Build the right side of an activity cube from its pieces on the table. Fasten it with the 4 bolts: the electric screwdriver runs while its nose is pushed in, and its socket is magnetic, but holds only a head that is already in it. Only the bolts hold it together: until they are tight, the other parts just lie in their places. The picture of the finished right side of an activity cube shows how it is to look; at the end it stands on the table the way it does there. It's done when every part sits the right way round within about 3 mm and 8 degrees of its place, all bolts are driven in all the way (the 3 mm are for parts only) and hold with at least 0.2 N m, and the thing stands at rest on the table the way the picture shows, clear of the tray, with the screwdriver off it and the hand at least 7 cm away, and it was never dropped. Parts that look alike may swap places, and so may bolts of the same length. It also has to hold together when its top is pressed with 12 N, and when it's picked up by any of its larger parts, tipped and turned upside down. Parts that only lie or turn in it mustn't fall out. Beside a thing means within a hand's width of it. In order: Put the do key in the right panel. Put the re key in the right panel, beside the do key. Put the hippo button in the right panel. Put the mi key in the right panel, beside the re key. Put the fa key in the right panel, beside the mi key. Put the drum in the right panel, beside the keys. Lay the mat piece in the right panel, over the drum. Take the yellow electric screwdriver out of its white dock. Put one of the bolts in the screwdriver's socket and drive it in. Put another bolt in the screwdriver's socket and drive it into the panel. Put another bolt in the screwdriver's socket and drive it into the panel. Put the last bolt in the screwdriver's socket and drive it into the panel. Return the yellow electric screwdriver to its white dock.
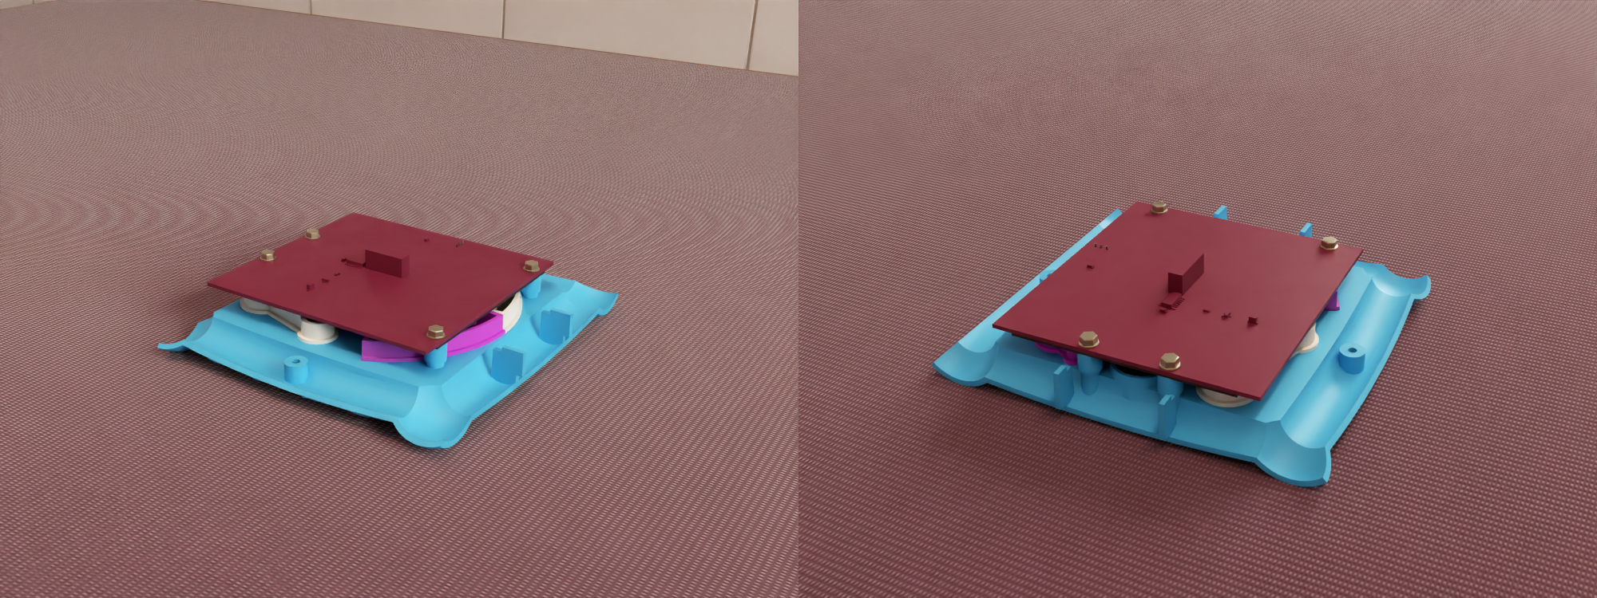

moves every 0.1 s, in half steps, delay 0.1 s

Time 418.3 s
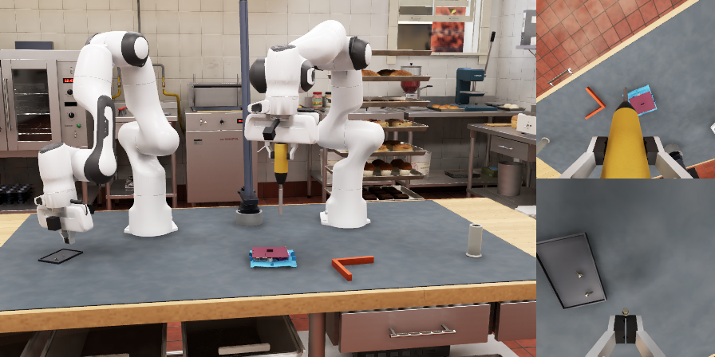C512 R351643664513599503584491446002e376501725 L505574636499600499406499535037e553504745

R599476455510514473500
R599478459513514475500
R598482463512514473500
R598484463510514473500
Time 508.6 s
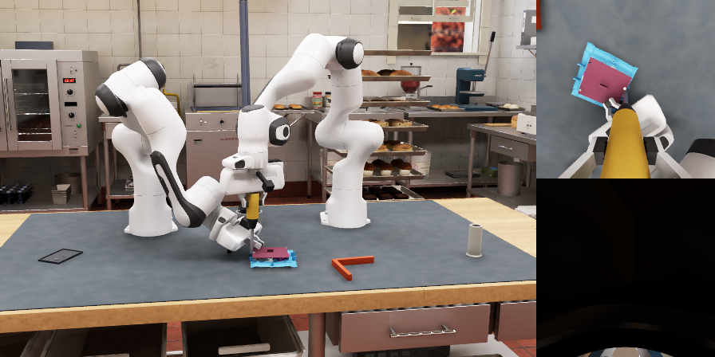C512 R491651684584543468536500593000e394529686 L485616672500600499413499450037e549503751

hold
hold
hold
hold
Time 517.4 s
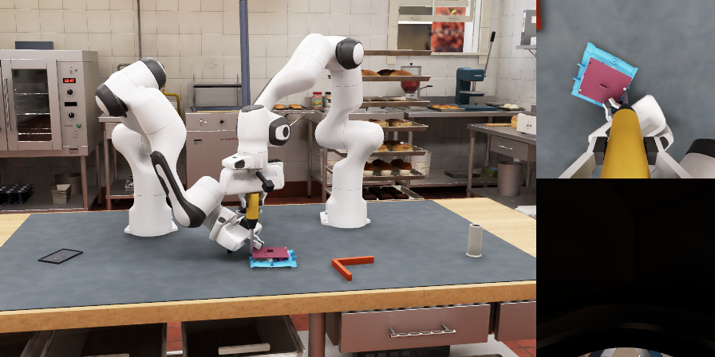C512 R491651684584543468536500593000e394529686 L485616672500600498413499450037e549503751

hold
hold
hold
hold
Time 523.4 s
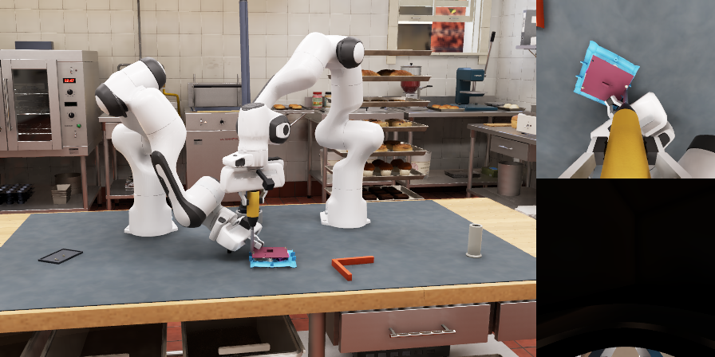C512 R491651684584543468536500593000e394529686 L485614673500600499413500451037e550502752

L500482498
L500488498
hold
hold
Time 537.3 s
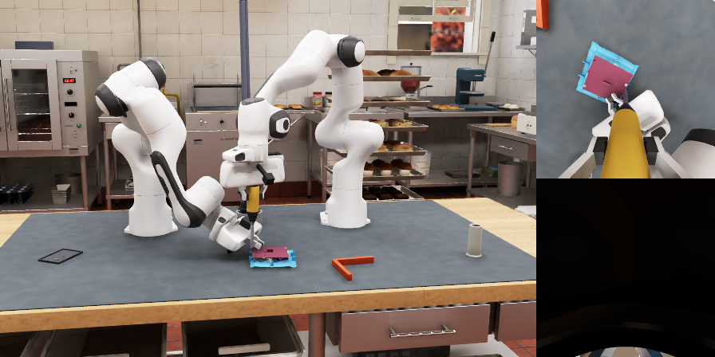C512 R491651684584543468536500593000e394529686 L485611673500600499413499450037e550502754

hold
hold
hold
hold
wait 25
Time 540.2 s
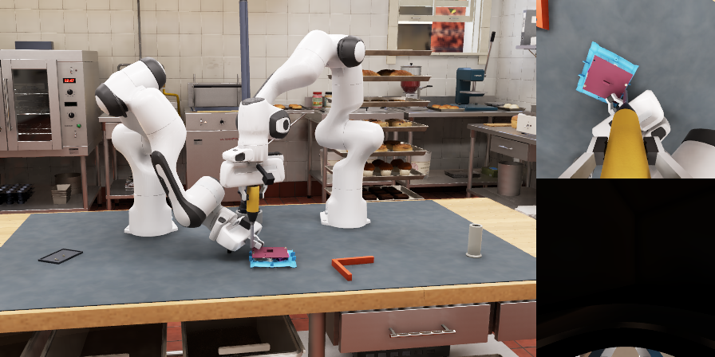C512 R491651684584543468536500593000e394529686 L485611673500600499413499450037e550502754

hold
hold
hold
hold
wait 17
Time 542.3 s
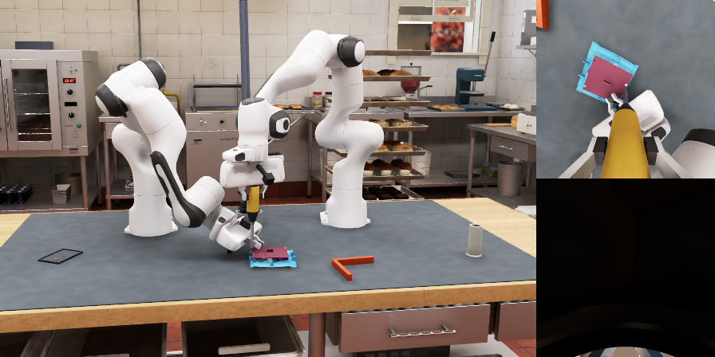C512 R491651684584543468536500593000e394529686 L485611673500600499413499450037e550502754

hold
hold
hold
hold
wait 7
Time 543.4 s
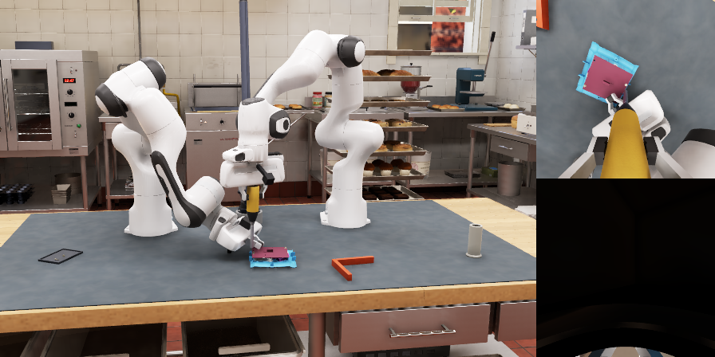C512 R491651684584543468536500593000e394529686 L485611673500600499413499450037e550502754

hold
hold
hold
hold
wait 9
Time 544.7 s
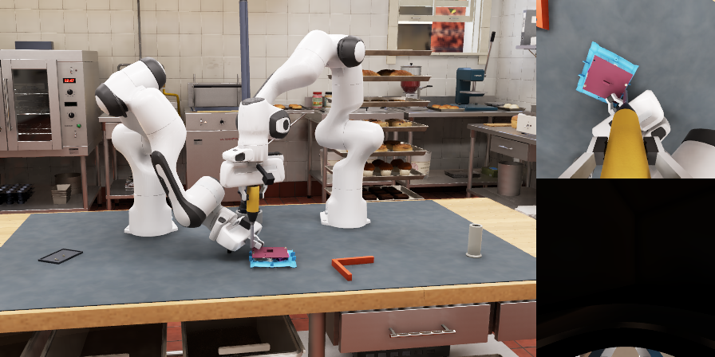C512 R491651684584543468536500593000e394529686 L485611673500600499413499450037e550502754

hold
hold
hold
hold
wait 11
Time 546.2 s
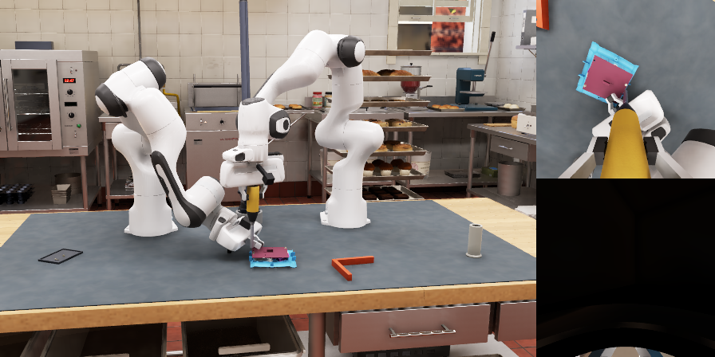C512 R491651684584543468536500593000e394529686 L485611673500600499413499450037e550502754

hold
hold
hold
hold
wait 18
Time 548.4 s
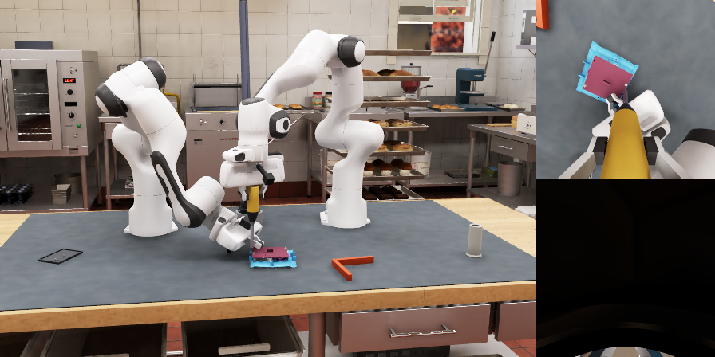C512 R491651684584543468536500593000e394529686 L485611673500600499413499450037e550502754

hold
hold
hold
hold
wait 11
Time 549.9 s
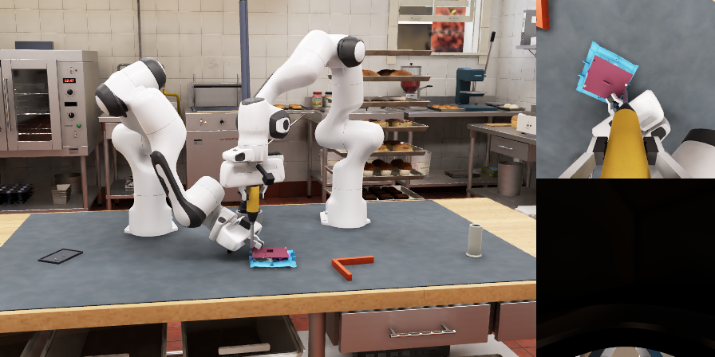C512 R491651684584543468536500593000e394529686 L485611673500600499413499450037e550502754

hold
hold
hold
hold
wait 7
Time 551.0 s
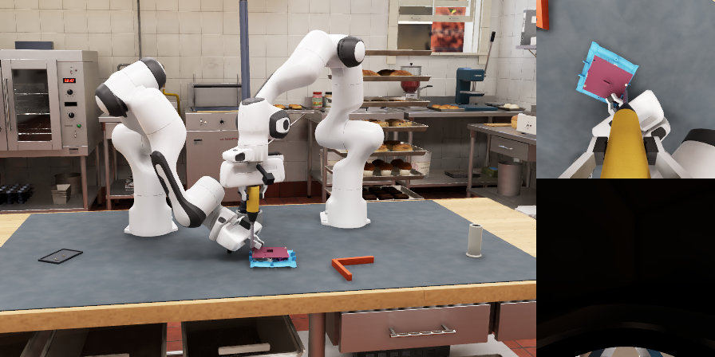C512 R491651684584543468536500593000e394529686 L485611673500600499413499450037e550502754

hold
hold
hold
hold
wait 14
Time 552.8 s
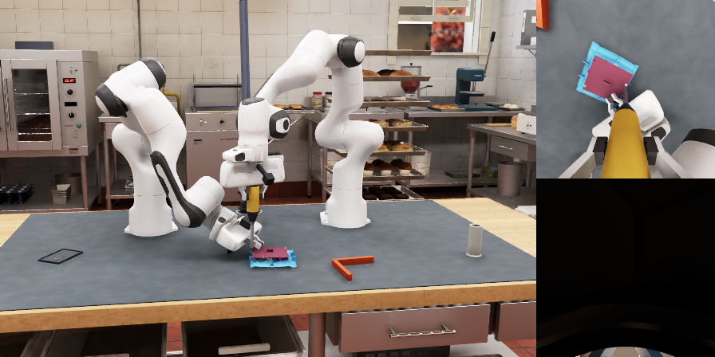C512 R491651684584543468536500593000e394529686 L485611673500600499413499450037e550502754

hold
hold
hold
hold
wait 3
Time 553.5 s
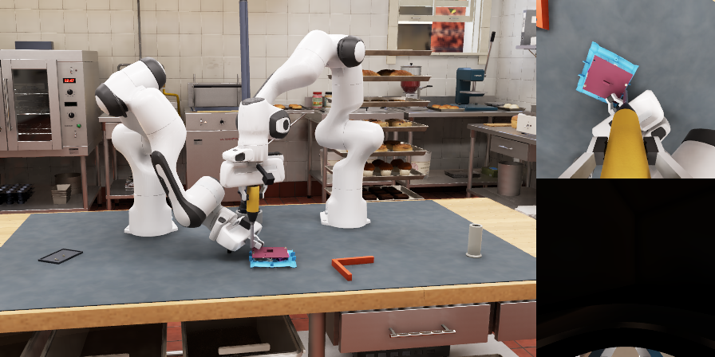C512 R491651684584543468536500593000e394529686 L485611673500600499413499450037e550502754

hold
hold
hold
hold
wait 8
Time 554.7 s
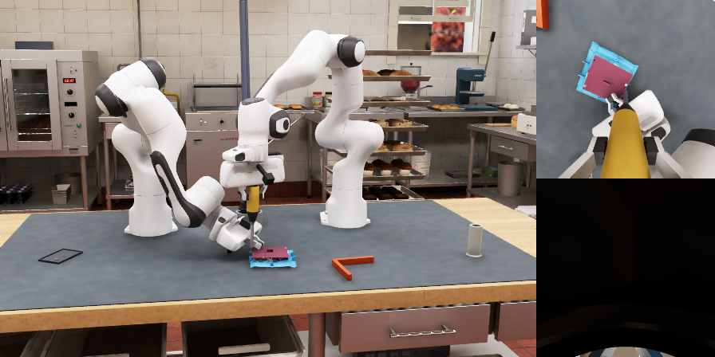C512 R491651684584543468536500593000e394529686 L485611673500600499413499450037e550502754

hold
hold
hold
hold
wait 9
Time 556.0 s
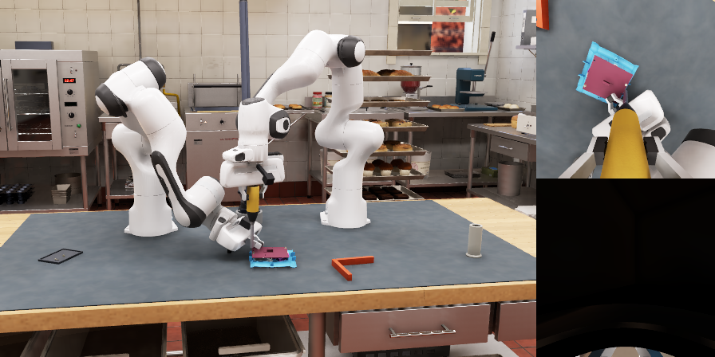C512 R491651684584543468536500593000e394529686 L485611673500600499413499450037e550502754

hold
hold
hold
hold
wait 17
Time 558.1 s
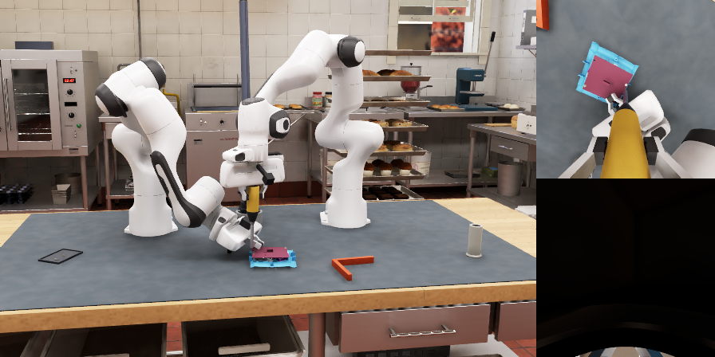C512 R491651684584543468536500593000e394529686 L485611673500600499413499450037e550502754

hold
hold
hold
hold
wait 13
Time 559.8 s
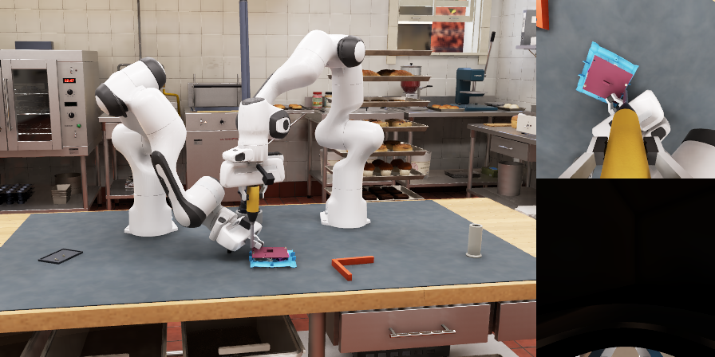C512 R491651684584543468536500593000e394529686 L485611673500600499413499450037e550502754

hold
hold
hold
hold
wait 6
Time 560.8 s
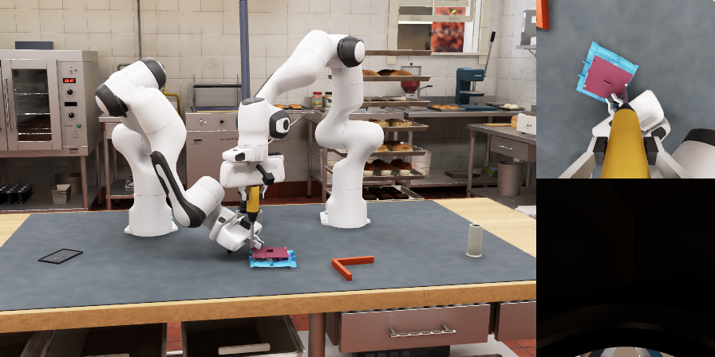C512 R491651684584543468536500593000e394529686 L485611673500600499413499450037e550502754

hold
hold
hold
hold
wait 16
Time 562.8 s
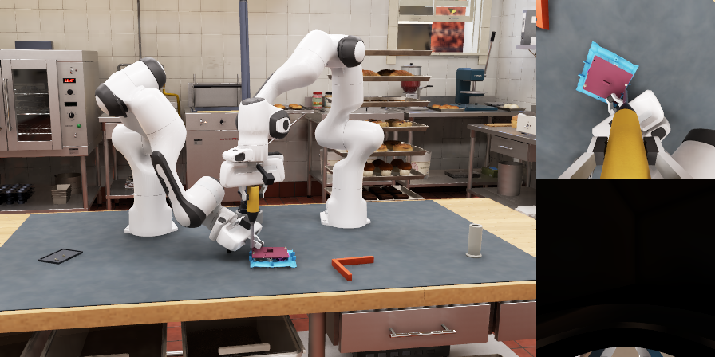C512 R491651684584543468536500593000e394529686 L485611673500600499413499450037e550502754

hold
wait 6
L502498500
L503498495500504502500
L506500490503508503500
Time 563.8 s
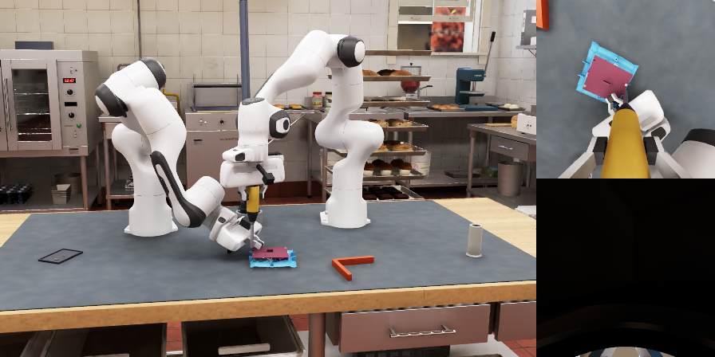C512 R491651684584543468536500593000e394529686 L485611673500600499413499451037e550502754

L508500490505510503500
L506500490505510503500
L506498490503510503500
L508500490503510503500
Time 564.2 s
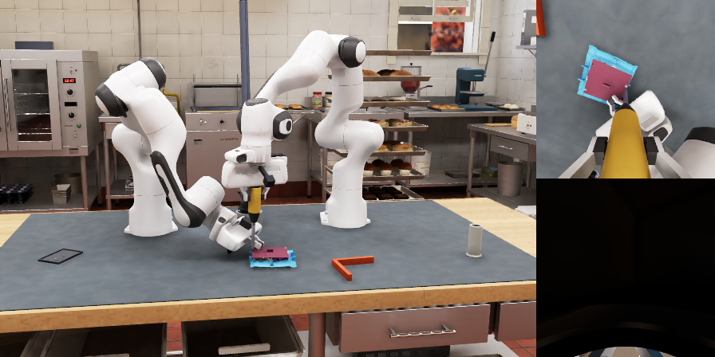C512 R491651684584543468536500593000e394529686 L486611671498600502410498457037e551502752

L508500488503512505500
L506502488503512505500
L506500488503510503500
L508500488503510503500
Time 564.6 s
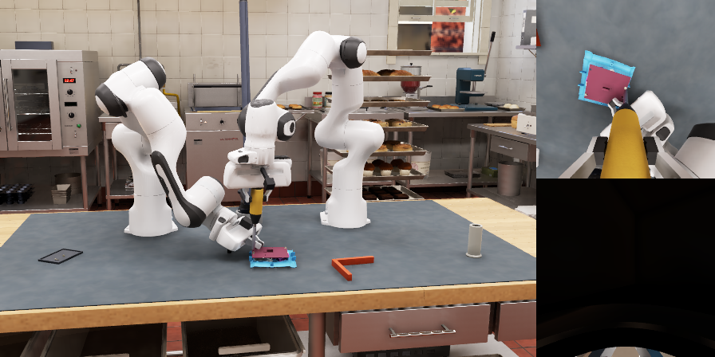C512 R491651684584543468536500593000e394529686 L488612668494600504406496465037e551503751

L506502490
L503504495502502502500
hold
L500500500
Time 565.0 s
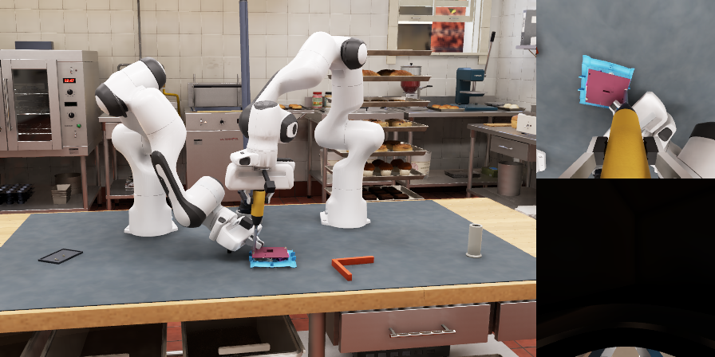C512 R491651684584543468536500593000e394529686 L489613666493600506405495469037e551503749

hold
L500498500500502500500
hold
hold
hold
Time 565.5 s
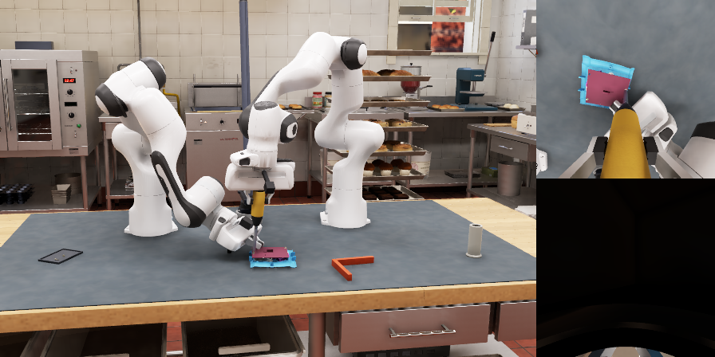C512 R491651684584543468536500593000e394529686 L489613666493600507405495470037e551503749

hold
hold
hold
hold
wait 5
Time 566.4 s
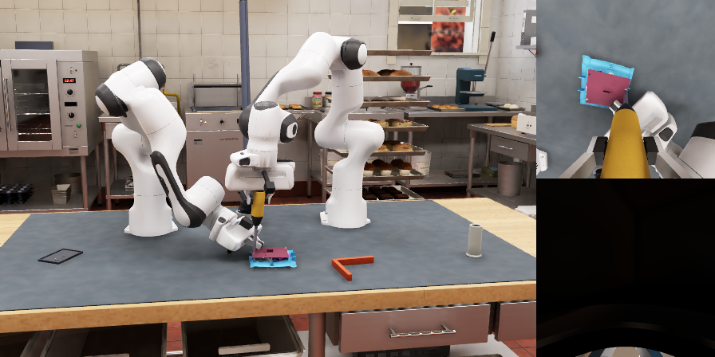C512 R491651684584543468536500593000e394529686 L489613666493600507405495470037e551503749

hold
hold
hold
hold
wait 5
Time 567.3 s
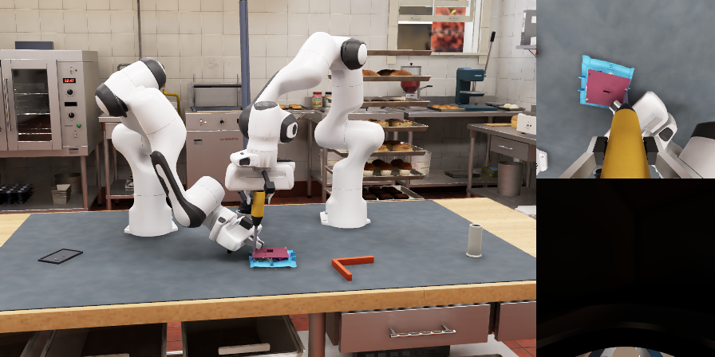C512 R491651684584543468536500593000e394529686 L489613666493600507405495470037e551503749

hold
hold
hold
hold
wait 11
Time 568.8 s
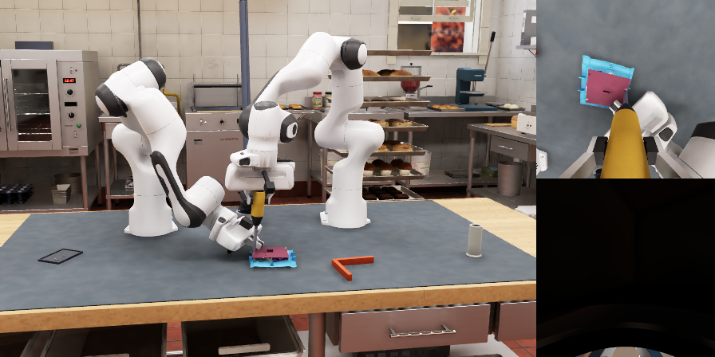C512 R491651684584543468536500593000e394529686 L489613666493600507405495470037e551503749

hold
hold
hold
hold
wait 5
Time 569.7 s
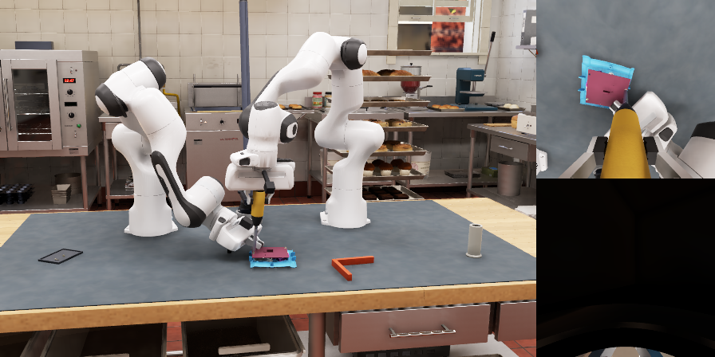C512 R491651684584543468536500593000e394529686 L489613666493600507405495470037e551503749

hold
hold
hold
hold
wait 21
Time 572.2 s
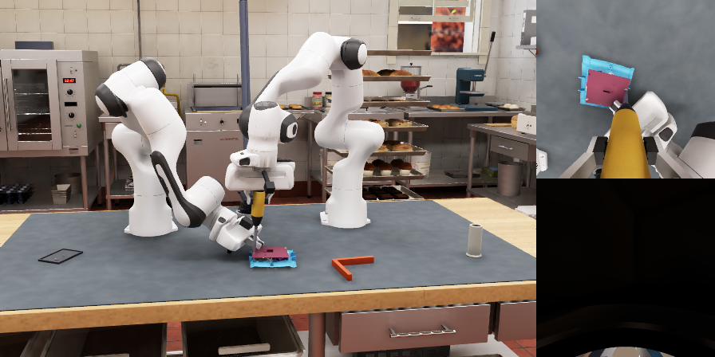C512 R491651684584543468536500593000e394529686 L489613666493600507405495470037e551503749

hold
hold
hold
hold
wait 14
